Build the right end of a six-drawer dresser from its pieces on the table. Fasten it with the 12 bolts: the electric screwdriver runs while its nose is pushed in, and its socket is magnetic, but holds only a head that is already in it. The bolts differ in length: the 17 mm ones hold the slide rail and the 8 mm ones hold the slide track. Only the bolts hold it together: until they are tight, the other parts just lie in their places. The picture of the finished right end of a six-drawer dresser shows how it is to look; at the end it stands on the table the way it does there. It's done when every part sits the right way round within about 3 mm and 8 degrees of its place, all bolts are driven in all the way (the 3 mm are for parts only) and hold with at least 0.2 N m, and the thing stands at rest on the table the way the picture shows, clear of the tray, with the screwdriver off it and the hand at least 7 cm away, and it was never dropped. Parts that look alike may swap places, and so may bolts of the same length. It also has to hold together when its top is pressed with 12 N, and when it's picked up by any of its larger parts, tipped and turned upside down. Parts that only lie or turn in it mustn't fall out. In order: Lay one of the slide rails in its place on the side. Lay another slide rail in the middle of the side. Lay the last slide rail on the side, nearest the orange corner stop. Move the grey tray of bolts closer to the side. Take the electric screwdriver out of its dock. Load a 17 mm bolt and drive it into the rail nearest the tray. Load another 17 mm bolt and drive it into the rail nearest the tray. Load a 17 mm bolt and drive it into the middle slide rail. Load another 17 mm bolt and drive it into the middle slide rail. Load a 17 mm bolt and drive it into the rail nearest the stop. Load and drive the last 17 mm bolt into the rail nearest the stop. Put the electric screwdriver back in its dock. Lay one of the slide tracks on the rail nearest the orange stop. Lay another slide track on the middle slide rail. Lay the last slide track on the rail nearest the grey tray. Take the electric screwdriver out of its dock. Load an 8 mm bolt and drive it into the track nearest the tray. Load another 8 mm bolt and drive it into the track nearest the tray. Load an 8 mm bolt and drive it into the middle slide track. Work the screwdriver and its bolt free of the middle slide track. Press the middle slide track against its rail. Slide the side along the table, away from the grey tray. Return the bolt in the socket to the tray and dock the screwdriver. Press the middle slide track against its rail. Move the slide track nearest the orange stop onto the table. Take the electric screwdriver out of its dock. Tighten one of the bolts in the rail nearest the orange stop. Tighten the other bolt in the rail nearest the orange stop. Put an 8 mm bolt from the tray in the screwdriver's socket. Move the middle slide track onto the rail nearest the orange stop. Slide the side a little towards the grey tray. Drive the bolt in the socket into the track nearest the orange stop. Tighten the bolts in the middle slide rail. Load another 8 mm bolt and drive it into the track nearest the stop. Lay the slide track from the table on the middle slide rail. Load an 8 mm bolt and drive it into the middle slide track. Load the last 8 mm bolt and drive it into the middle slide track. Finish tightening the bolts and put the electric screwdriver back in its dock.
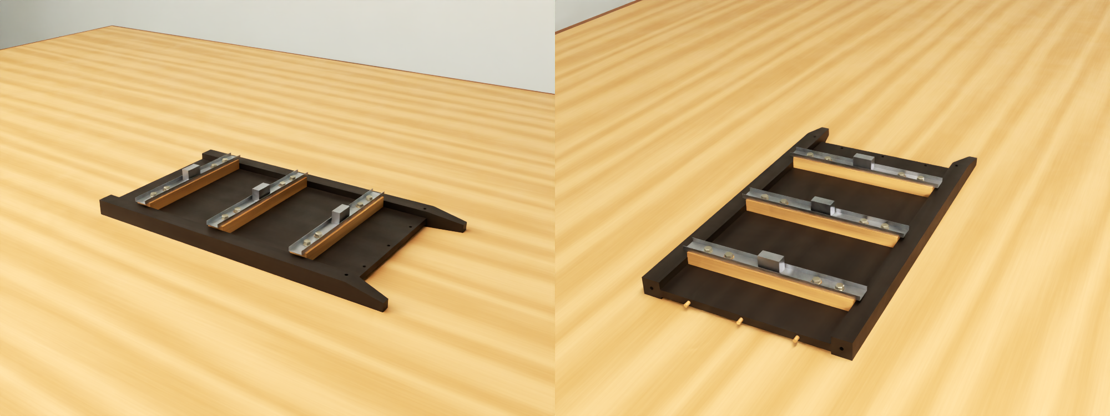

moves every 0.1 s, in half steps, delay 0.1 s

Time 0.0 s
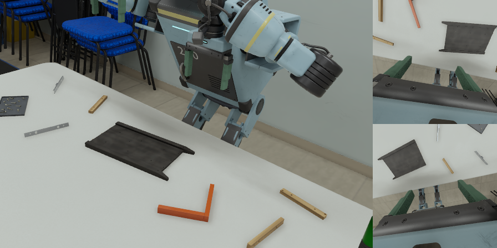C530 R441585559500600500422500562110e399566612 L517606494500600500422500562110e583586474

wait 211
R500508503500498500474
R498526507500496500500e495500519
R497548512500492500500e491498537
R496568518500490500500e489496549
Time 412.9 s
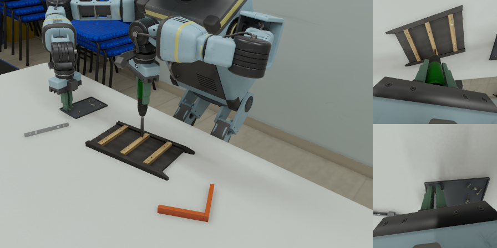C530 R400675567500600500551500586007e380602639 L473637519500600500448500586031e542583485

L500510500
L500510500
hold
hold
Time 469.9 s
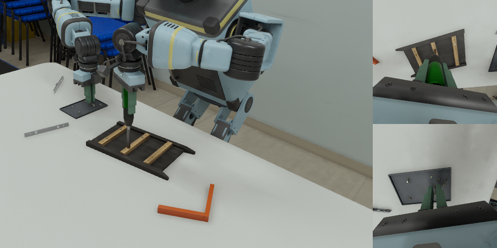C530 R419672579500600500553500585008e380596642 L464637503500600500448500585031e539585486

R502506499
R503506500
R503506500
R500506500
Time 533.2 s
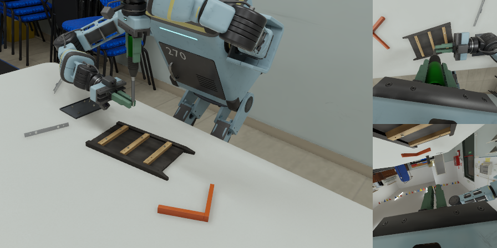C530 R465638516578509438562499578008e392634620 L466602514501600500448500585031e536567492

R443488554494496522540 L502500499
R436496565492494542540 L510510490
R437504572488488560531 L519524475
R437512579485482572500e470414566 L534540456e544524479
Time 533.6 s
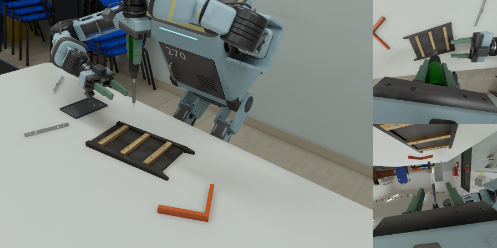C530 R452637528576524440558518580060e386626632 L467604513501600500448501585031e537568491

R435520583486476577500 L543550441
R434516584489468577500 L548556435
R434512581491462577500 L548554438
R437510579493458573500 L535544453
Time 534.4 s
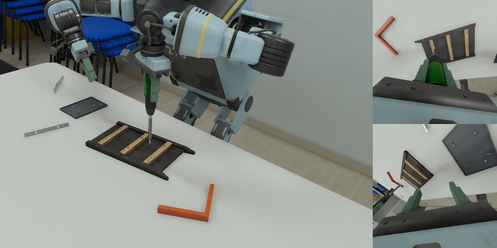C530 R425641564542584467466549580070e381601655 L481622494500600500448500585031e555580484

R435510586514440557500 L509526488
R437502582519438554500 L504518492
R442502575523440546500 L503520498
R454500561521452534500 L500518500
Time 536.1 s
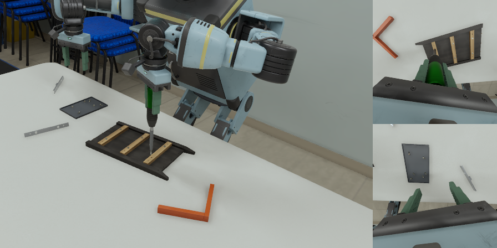C530 R405643589501600500408501540070e382596663 L482630492501600500448500585031e558584483

hold
hold
hold
hold
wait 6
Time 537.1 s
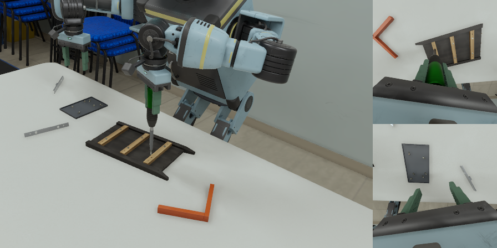C530 R405643589501600500408501540070e382596663 L482630492501600500448500585031e558584483

hold
hold
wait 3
L501502502
L502506503
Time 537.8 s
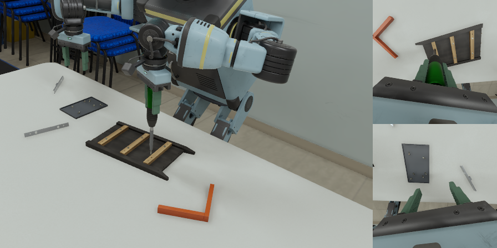C530 R405643589501600500408501540070e382596663 L482630492501600500448500585031e558584483

L502510503
L501510502
L501508502
L500508500
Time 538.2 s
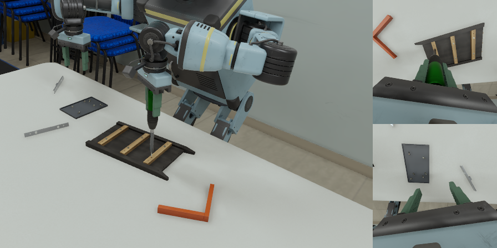C530 R405643589501600500408501540070e382596663 L482632492501600500448500585031e558585483

L500508500
L500508500e503498500
L501508502
L501508502
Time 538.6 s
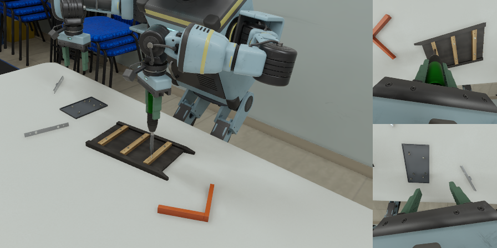C530 R405643589501600500408501540070e382596663 L483634492501600500448500585031e558586482

L500508500
L500508500
L500506500
L500498500
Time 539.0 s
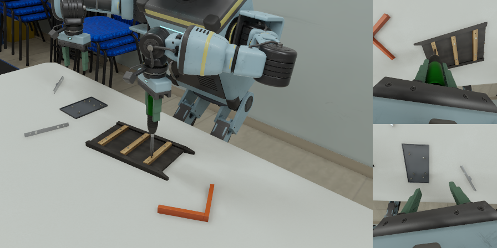C530 R405643589501600500408501540070e382596663 L483636492500600500448500585031e559586482

hold
hold
hold
hold
hold
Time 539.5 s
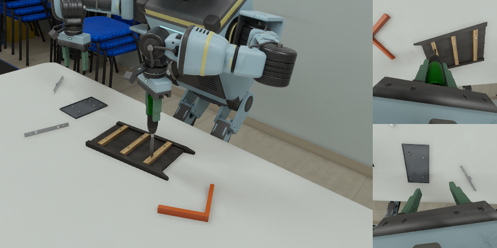C530 R405643589501600500408501540070e382596663 L483636492501600500448500585031e559586482

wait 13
L501500502
L503504500
L503508500
L503512500
L502512499
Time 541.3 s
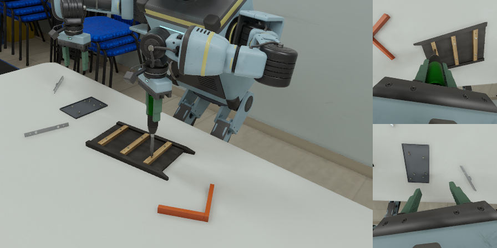C530 R405643590501600500408501540070e382596663 L483636492500600500448500585031e559586482

L502512499
hold
hold
hold
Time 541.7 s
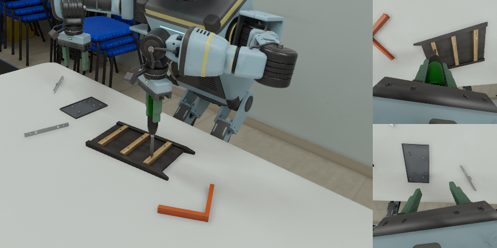C530 R405643590501600500408501540070e382596663 L483637492500600500448500585031e559587482

L503510500
hold
hold
hold
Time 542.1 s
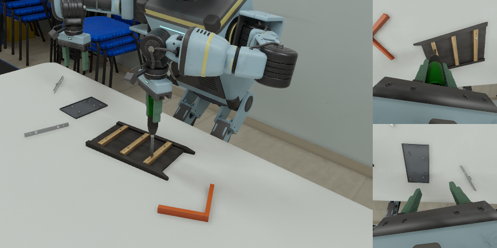C530 R405643590501600500408501540070e382596663 L483637492500600500448500585031e559587482

L500512500
hold
hold
hold
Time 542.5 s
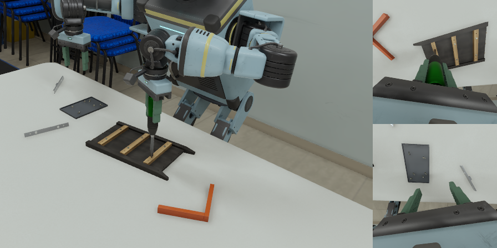C530 R405643590501600500408501540070e382596663 L483637492500600500448500585031e559587482

hold
hold
L502510499
hold
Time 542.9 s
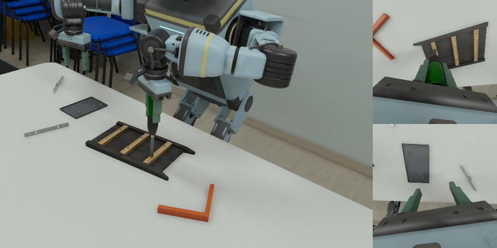C530 R405643590501600500408501540070e382596663 L483637492500600500448500585031e559587482

hold
L502510499
hold
hold
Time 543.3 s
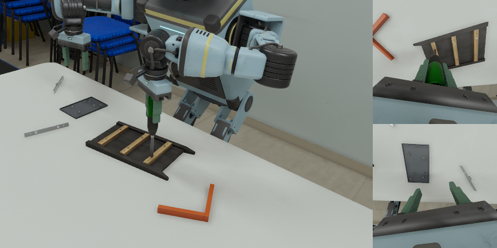C530 R405643590501600500408501540070e382596663 L483637492500600500448500585031e559587482

L500510500
L500512500
hold
hold
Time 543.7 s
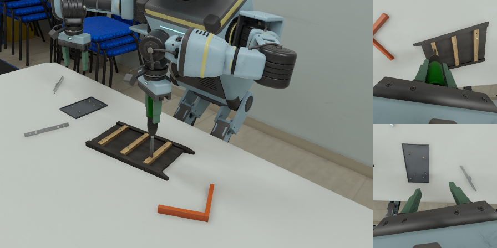C530 R405643590501600500408501540070e382596663 L483637492500600500448500585031e559587482

L502510499
L503512500
hold
hold
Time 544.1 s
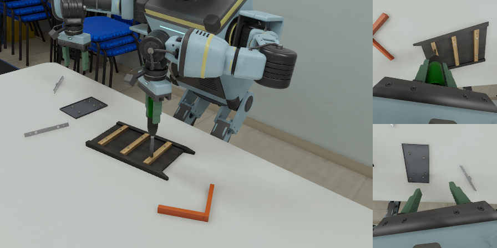C530 R405643590501600500408501540070e382596663 L483638492500600500448500585031e559587482

hold
hold
hold
hold
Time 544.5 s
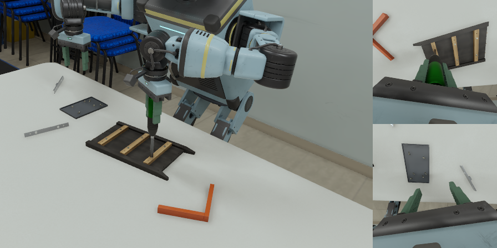C530 R405643590501600500408501540070e382596663 L483638492500600500448500585031e559587482

L502512499
hold
hold
hold
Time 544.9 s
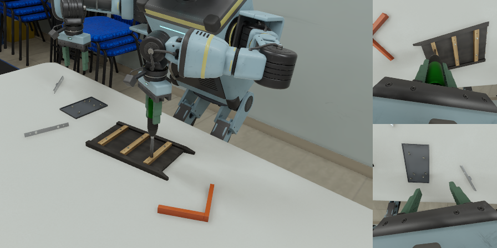C530 R405643590501600500408501540070e382596663 L483638492500600500448500585031e559588482

hold
hold
L501510502
hold
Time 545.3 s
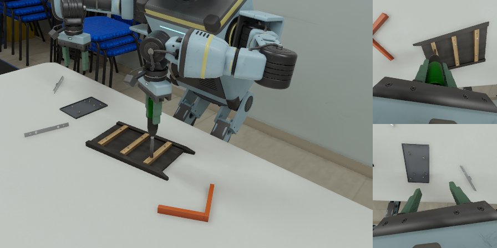C530 R405643590501600500408501540070e382596663 L483638492500600500448500585031e559588482

L500510500
hold
L502512499
hold
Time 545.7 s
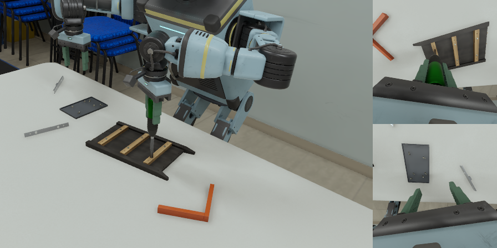C530 R405643590501600500408501540070e382596663 L483638492500600500448500585031e559588482

hold
hold
hold
L500508500
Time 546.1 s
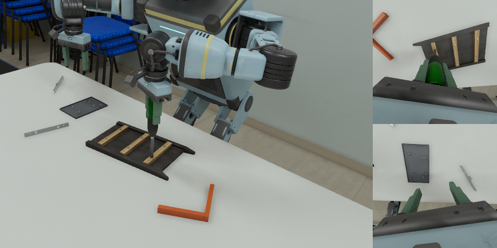C530 R405643590501600500408501540070e382596663 L483638492500600500447500585031e559588482

L500506500
L500502500500500500500
L500500500
L500500500
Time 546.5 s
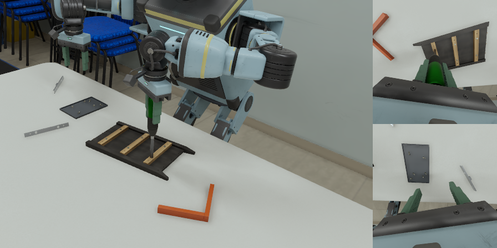C530 R405643590501600500408501540070e382596663 L483638492500600500448500585031e559588482

hold
hold
hold
hold
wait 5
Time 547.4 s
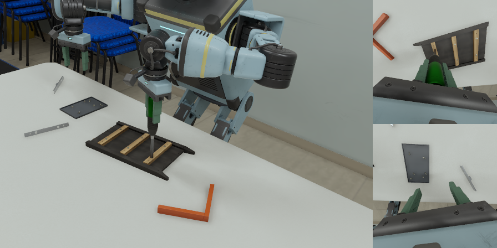C530 R405643589501600500408501540070e382596663 L483637492500600500448500585031e559587482

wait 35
L500502500
L502500499
L497500492506500495500
L492498483514500492500
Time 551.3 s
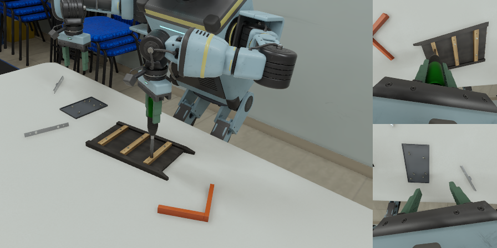C530 R405643589501600500408501540070e382596663 L483637492500600500448500585031e559587482

L486500475520500487500
L483502468525500486500
L480506467525500486500
L478508469525500486500
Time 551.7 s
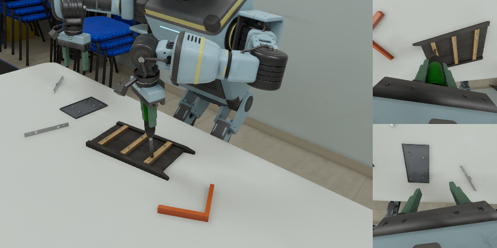C530 R405643589501600500408501540070e382596663 L480638487509598515447492585031e552589483

L478510469525500486500
L481510469525500486500
L486506475520500490500e444504516
L492502486514500492500
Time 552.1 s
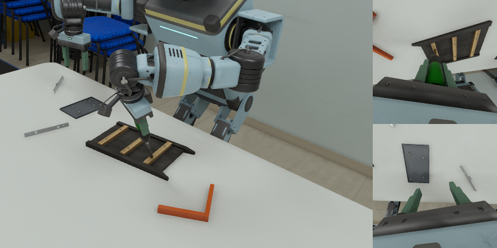C530 R405643589501600500408501540070e382596662 L476640481520592534446481582031e538593485

L497496492e479490509
L499494498502500499500
L500482503
L502478506497500502500e512482496
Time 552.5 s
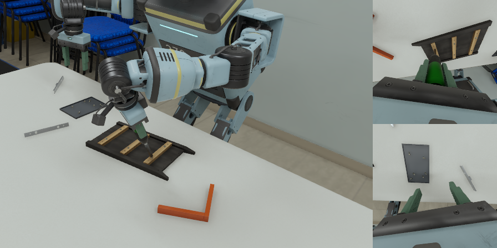C530 R405643589501600500408501540070e382595663 L475639479524589540445478581031e533591487

L507466509492498506500
L513458517485498509500
L518438527475500514500
L520428535468500517500
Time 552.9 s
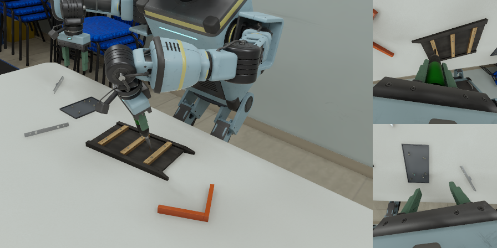C530 R405643589501600500408501540070e382597662 L476633481519592534446481582031e539586486

L519418541465500520500e567442499
L519420544466500521500
L515434536472500516500
L515454526480500510500
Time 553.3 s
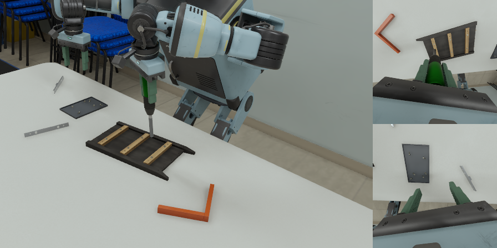C530 R405642589501600500408501540070e382596663 L480617489505599509448495585031e553575485

L508470514489500506500
hold
hold
hold
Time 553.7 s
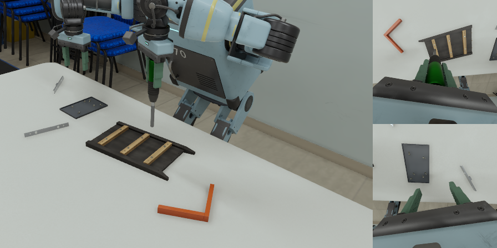C530 R405643589501600500408501540070e382596663 L482610493500600499448501585031e557571486

hold
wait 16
B500501500
B500503500
B500506500
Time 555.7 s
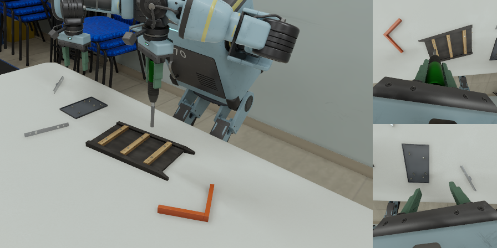C530 R405643589501600500408501540070e382596662 L482611493500600500448500585031e557571486

B500509500
B500511500
B500513500
B500515500
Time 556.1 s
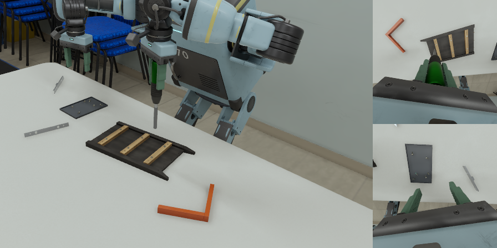C530 R407643587501600500408501540070e385596660 L485611491500600500448500585031e560571483

B500517500
B500519499
B500522499
B500524500
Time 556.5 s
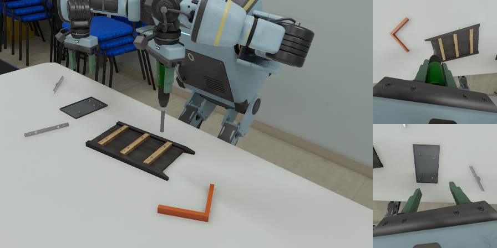C530 R413643583501600500408501540070e390596656 L490611486500600500448501585031e565571479

B500526500
B500527500
B500529500
B500531500
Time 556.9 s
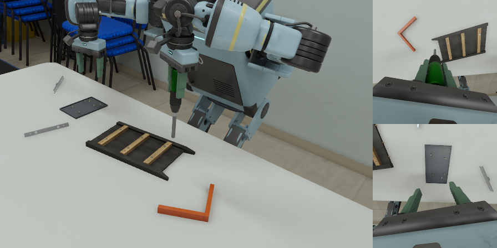C530 R422643576501600500408501540070e399596649 L499611479500600500448500585031e574571472

B500532499
B500534499
B500535499
B500536500
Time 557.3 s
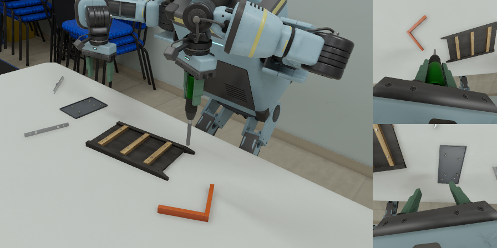C530 R432643568501600500409501540070e410596641 L509611471500600500448501585031e584571463

B500538500
B499539500
B499539499
B500539499
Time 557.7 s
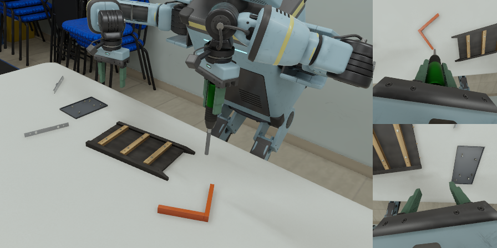C530 R445643557501600500409501540070e423596631 L522611461500600500448500585031e597571453

B500540499
B500540500
B500541500
B500541500
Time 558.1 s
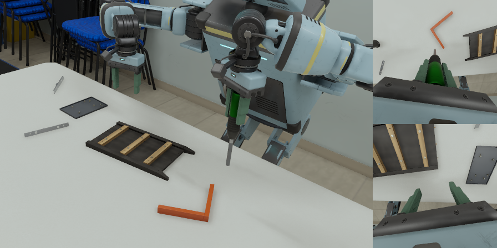C530 R458643547501600500409501541070e436596620 L535611450500600500448500585031e610571442

B500541499
B500540499
B500540500
B500539500
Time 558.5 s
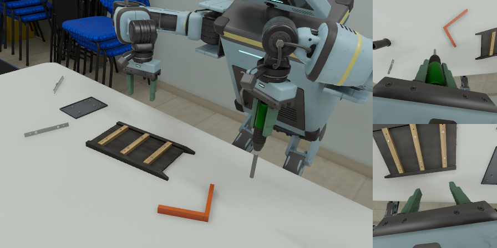C530 R472643536501600500409501541070e450596609 L549611439500600500448500586031e623571431

B500539499
B500538499
B500537500
B500536500
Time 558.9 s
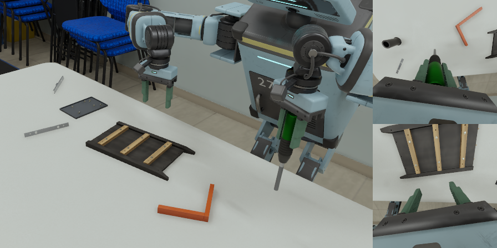C530 R485643526501600500409501541070e463596599 L561611428500600500448500586031e636571420

B500535500
B500534499
B500532499
B500531500
